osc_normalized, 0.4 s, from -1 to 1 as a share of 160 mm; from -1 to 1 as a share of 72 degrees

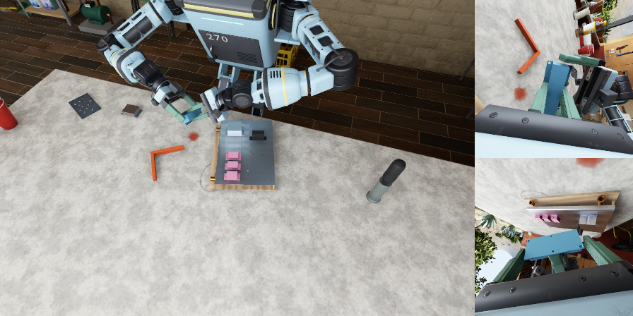R 495 -7 170, 23 84 -49, -90 0 -43, 110. L 497 5 167, 24 -84 -49, -37 -54 75, 24. Base. Camera 1096 419 857, -55 -23 -81, -34 94 -3

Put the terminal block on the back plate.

[-0.018, -0.068, 0.043, 0.000, 0.000, 0.000, -1.00, 0.000, 0.000, 0.000, -0.002, 0.023, 0.015, 1.00, 0.000, 0.000, 0.000]
